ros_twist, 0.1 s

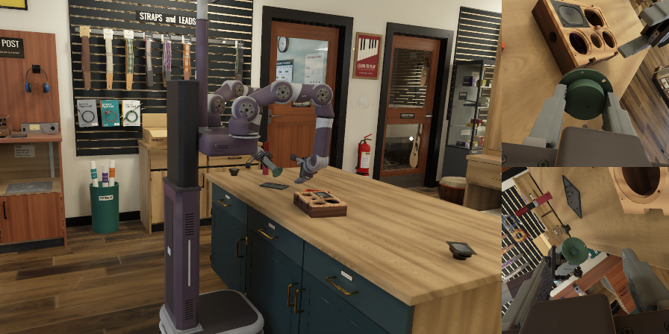R 397 -96 169, 14 89 -43, -35 -36 -86, 80. L 378 95 148, 23 -87 -43, -70 -46 55, 43. Base. Camera -633 -1663 554, 44 88 -19, 90 -44 3

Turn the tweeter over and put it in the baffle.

right_twist: {linear: {x: -0.083, y: 0.072, z: 0.029}, angular: {x: 0.75, y: -0.54, z: 0.40}}
right_gripper: {position: 0.080}
left_twist: {linear: {x: -0.044, y: -0.148, z: 0.071}, angular: {x: -0.71, y: -0.37, z: -0.56}}
left_gripper: {position: 0.033}
cmd_vel: {linear: {x: 0.000, y: 0.000}, angular: {z: 0.00}}
